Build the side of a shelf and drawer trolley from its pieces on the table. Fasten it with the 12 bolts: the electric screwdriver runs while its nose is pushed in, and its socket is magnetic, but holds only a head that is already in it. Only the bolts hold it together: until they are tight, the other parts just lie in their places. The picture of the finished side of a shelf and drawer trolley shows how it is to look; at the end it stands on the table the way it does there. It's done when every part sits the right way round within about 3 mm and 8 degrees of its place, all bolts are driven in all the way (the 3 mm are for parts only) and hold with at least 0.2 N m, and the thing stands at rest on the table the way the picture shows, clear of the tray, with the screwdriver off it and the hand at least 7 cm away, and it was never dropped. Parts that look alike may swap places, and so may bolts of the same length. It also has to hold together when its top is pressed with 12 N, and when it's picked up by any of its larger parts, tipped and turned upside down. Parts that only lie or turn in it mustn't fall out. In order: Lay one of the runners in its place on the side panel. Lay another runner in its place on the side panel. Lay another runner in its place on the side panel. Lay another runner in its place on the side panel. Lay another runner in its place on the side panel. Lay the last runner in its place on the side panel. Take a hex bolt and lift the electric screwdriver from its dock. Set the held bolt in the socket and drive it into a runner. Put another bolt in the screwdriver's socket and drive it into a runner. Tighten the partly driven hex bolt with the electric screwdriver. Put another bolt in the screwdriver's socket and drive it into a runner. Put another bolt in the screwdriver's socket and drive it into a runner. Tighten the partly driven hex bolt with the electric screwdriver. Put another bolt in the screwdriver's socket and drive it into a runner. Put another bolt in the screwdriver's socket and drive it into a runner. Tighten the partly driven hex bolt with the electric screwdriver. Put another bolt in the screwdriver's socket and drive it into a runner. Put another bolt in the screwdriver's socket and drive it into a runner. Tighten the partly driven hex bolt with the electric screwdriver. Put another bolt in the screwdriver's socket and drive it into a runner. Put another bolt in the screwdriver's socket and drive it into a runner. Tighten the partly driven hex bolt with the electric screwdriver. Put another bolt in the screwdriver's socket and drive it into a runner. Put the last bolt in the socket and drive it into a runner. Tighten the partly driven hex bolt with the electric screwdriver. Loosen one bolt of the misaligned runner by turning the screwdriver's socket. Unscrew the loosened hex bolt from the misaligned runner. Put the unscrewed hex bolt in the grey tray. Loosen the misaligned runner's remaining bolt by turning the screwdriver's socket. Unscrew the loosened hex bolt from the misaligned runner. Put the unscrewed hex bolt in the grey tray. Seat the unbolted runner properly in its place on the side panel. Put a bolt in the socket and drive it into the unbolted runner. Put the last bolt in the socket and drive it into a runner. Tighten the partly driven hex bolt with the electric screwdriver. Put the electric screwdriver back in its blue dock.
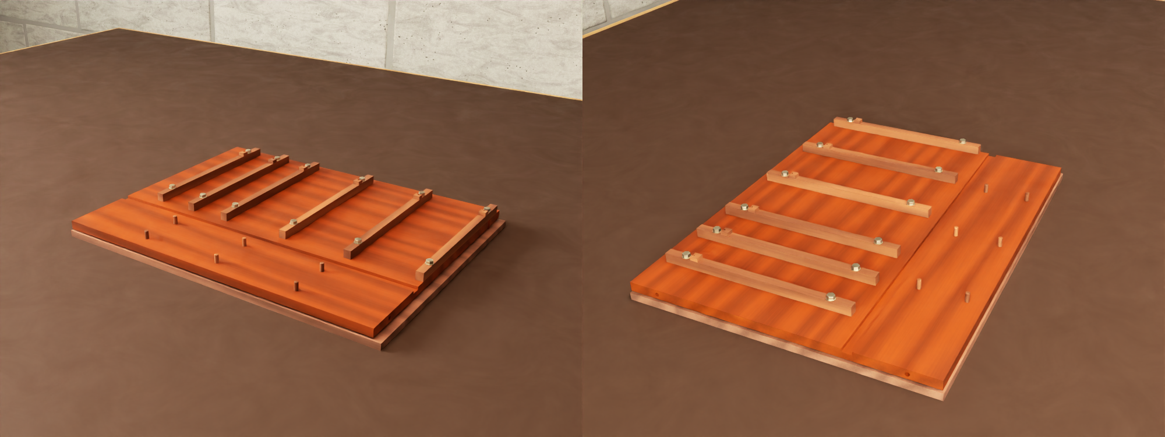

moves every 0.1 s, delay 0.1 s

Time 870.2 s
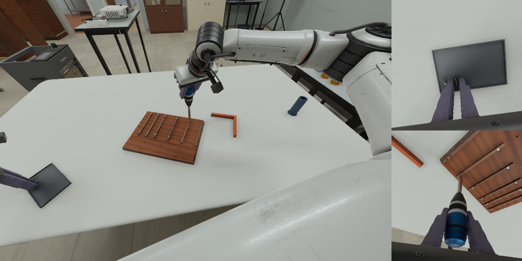C550 R490588367472584547415500448037e580530322 L352624282500600501586500448012e372558210 E480550

hold
R500499501
R501499501
R501500500
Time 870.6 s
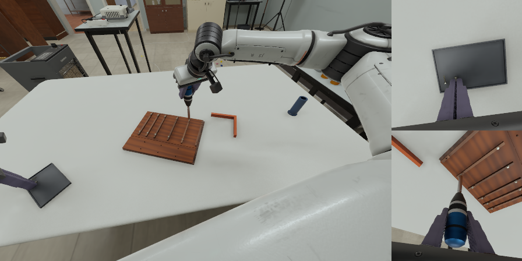C550 R489588368472584546415500448037e580530322 L352624282500600501586500448001e372558210 E480550

hold
hold
L500499500
L500496500
L499493500
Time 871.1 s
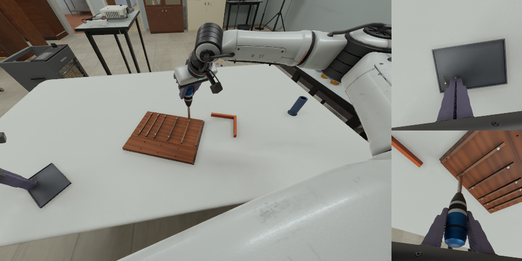C550 R489588368472584546415500448037e580530322 L352624282500600501586500448001e372558210 E480550

L500492500
L500495500
hold
hold
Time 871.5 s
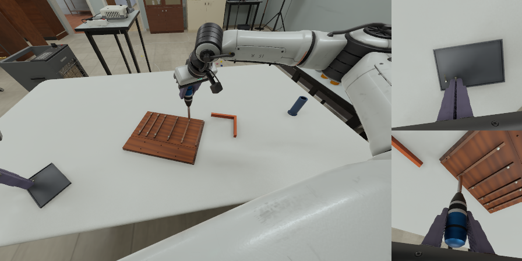C550 R489588368472584546415500448037e580530322 L352621282500600501586500448001e372557210 E480550

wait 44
R500499500
R500501500
R500503501
R501503501
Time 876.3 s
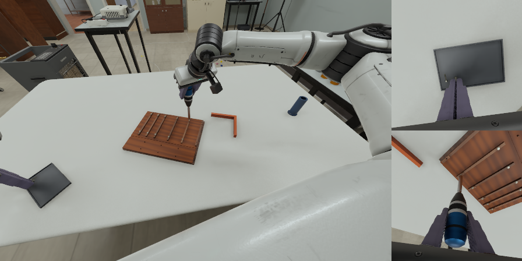C550 R489589368472584546415500448037e580530322 L352621282500600501586500448001e372557210 E480550

hold
R502500498
R500500498
R498500499
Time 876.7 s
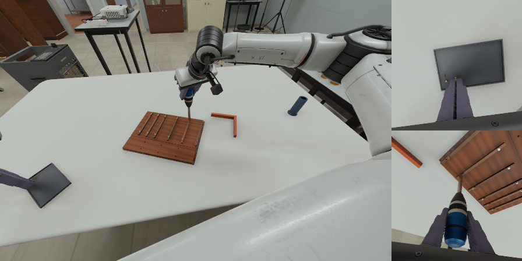C550 R490590368471584546415500448037e580531322 L352621282500600501586500448001e372557210 E480550

R498499500500500499500
R499499501
R501499502
R503499501
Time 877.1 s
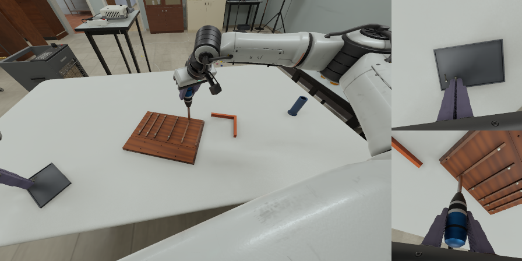C550 R489590368472584546415500448037e579531322 L352621282500600501586500448001e372557210 E480550

R502500499
R499500497
R498500498
R499500500
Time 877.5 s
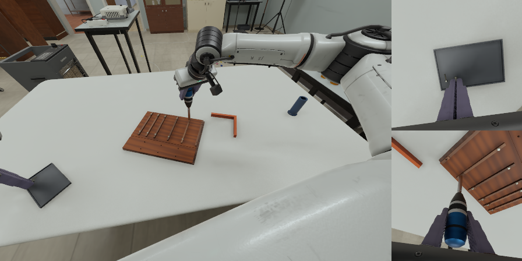C550 R489590368472584547415500448037e580531322 L352621282500600501586500448001e372557210 E480550

R499500501
R500500501
hold
hold
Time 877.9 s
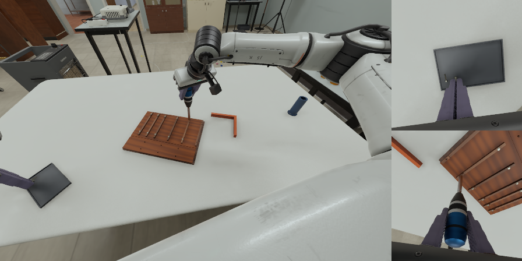C550 R489590368472584546415500448037e579531322 L352621282500600501586500448001e372557210 E480550

hold
hold
hold
hold
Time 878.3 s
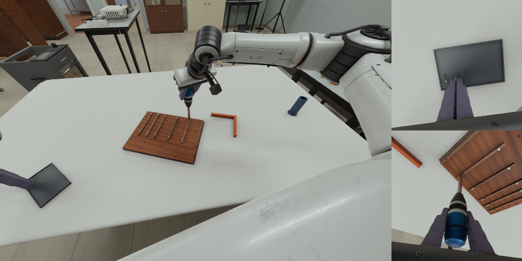C550 R489590368472584546415500448037e579531322 L352621282500600501586500448001e372557210 E480550

hold
hold
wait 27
R500501500 L500495500
R500503500 L500487500
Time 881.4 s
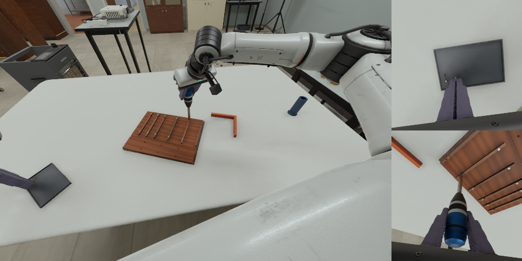C550 R489590368472584546415500448037e579531322 L352621282500600501586500448001e372557210 E480550

R500505500 L506479501501501498500
R500507500 L517473504503502495500
L529477508506503492500
R501505501 L539488512508504488500e498497491
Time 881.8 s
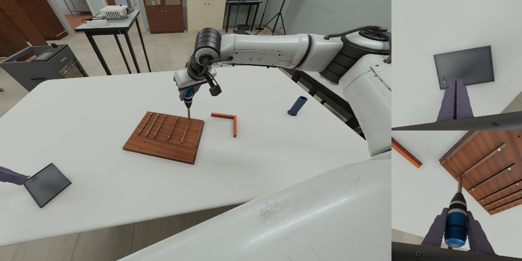C550 R489590368472584547415501448037e579531322 L357611283505600505585499447001e371555210 E480550

Re502500499 L544496515510504486500
R501505501 L545497516511504485500
L546496515511505485500
R500505500 L545496515512505486500
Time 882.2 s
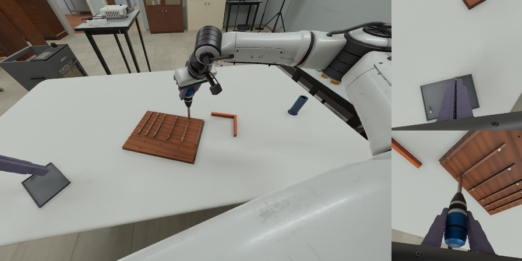C550 R489590368472584546415500448037e580530322 L376608290525595519580491440001e371554206 E480550

L545497515512504486500
L545497514512504486500
R501505500 L544497514512504487500
L544496514512504487500
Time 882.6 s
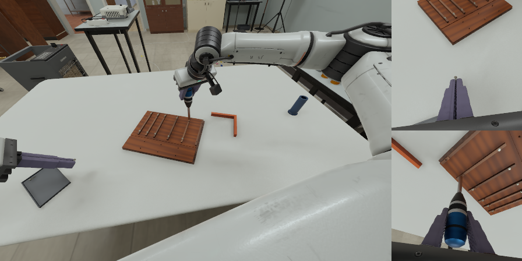C550 R489590368472584547415501448037e579530322 L396607296545583534573488433001e371556201 E480550

L544497514513504487500
R500505501 L543498515513503487500
L543497514513503487500
L544494513513503488500
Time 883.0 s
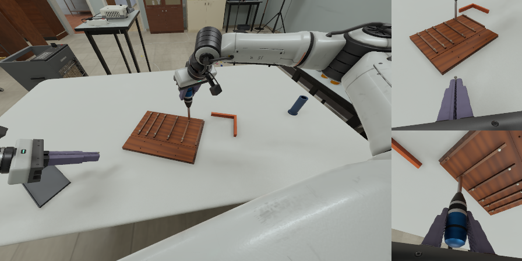C550 R489590368472584547415500448037e580530322 L415606303561565546567488427001e372560200 E480550

R501505500 L544493513513503488500
L544493514514503488500e509520504
L543493514514502488500
L543494512513501488500
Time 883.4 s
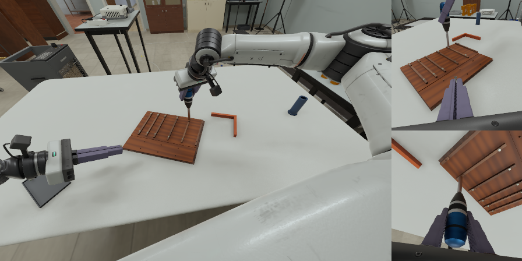C550 R489591368472584547415500448037e580531322 L434604309573542554562493422001e375570200 E480550

R501506500 L541495511513501488500
L537495510512501489500
L529495509510501492500
L520497507507500494500
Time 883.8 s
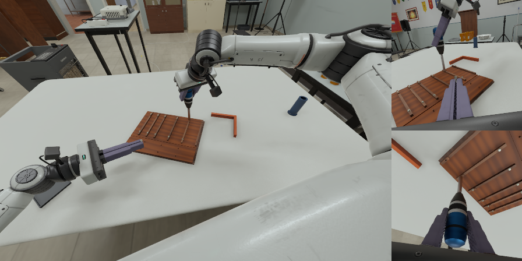C550 R489591368472584547415500448037e580531322 L451602314579518558560498420001e383583203 E480550

L512498504504500496500
hold
R500506501
hold
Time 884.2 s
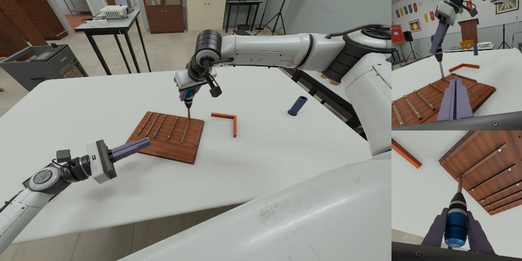C550 R489591368472584547415500448037e580531322 L456602316580511559560500420001e388589204 E480550

hold
hold
L500500501
hold
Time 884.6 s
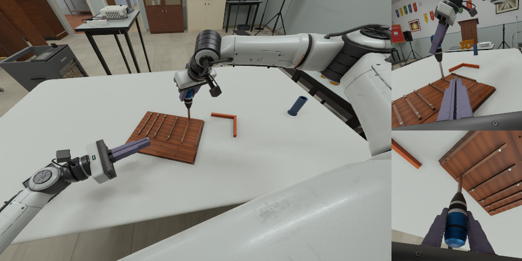C550 R489591368472584547415500448037e579531322 L456602316580512559560500420001e388589204 E480550

R501506500
hold
hold
hold
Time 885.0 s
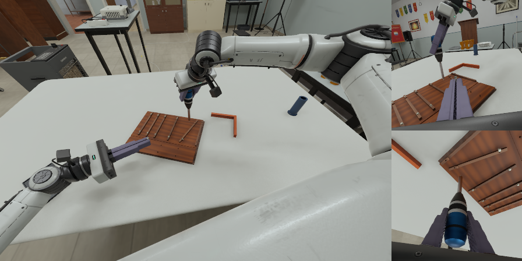C550 R489591368472584547415500448037e580531322 L456602316580512559560500420001e388589205 E480550

hold
hold
hold
R500506500
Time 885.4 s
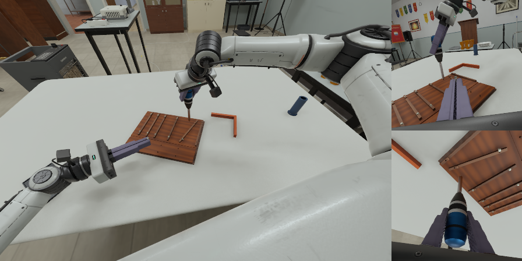C550 R489591368472584547415500448037e580531322 L456602316580512559560500420001e388589205 E480550

hold
hold
hold
hold
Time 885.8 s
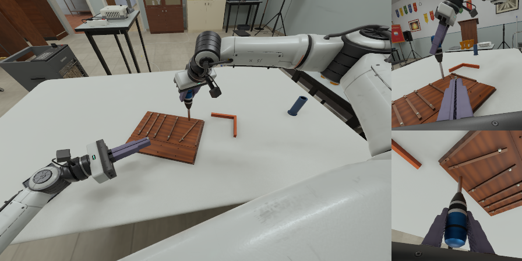C550 R489592368472584547415501448037e580531322 L456602316580512559559500420001e388589205 E480550

hold
hold
hold
hold
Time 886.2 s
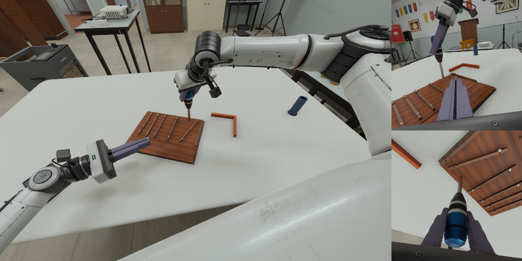C550 R489592368472584547415501448037e580531322 L456602316580512559559500420001e388589205 E480550

hold
hold
hold
hold
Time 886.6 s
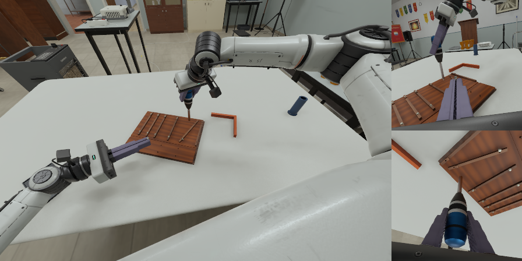C550 R489592368472584547415501448037e580531322 L456602316580512559559500420001e388589205 E480550

hold
hold
hold
hold
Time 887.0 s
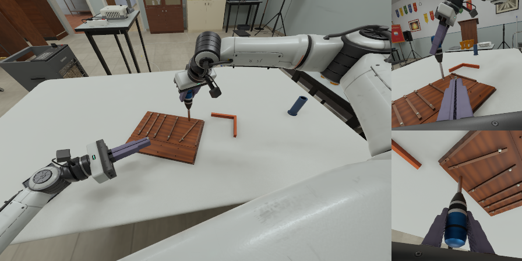C550 R489592368472584547415501448037e580531322 L456602316580512559559500420001e388589205 E480550

hold
hold
hold
hold
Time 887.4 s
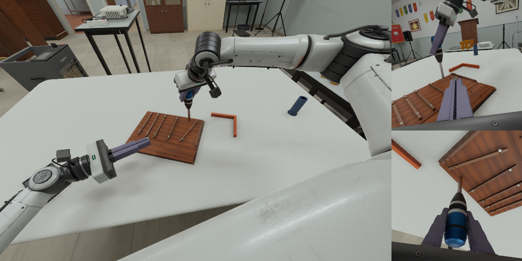C550 R489592368472584547415501448037e580531322 L456602316580512559560500420001e388589205 E480550

hold
hold
hold
R501504500500501500500
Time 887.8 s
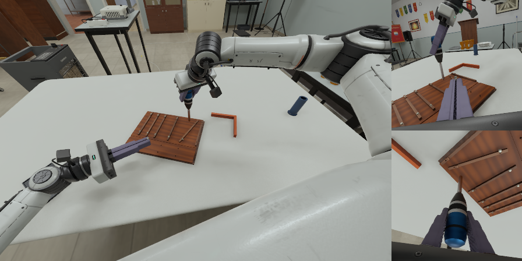C550 R489592368472584546415501447037e580531322 L456602316580512559560500420001e388589205 E480550

hold
hold
hold
hold
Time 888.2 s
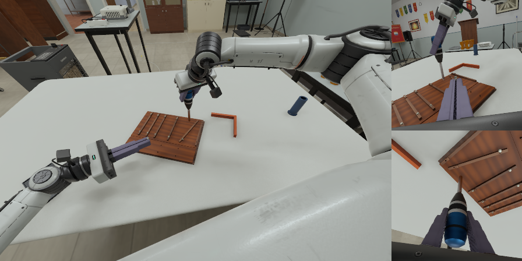C550 R489592368472584547415500447037e580531322 L456602316580512559560500420001e388589205 E480550

hold
hold
hold
hold
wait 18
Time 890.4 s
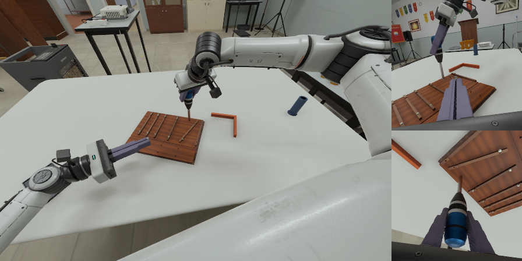C550 R489592368472584547415501448037e580531322 L456602316580512559560500420001e388589205 E480550

hold
hold
hold
hold
hold
hold
hold
hold
R500504500
R500505500
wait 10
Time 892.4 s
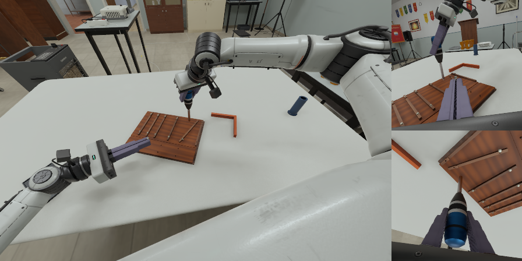C550 R489592368472584547415501448037e580531322 L456602316580512559559500420001e388589205 E480550

hold
hold
hold
hold
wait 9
